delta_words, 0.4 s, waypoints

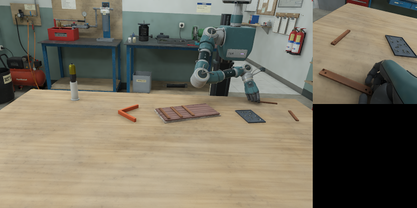R 657 528 1364, 41 91 -8, -20 0 -98, 12, tips 17 28 106, 18 67 107, 7 44 74, -10 40 66, -22 39 59. Base. Camera 527, 2 38 92, 100 -4 0

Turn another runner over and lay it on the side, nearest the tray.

R right 1 down 6 away 1 close 1t501500500i500499500m500500500r500500500l500500500
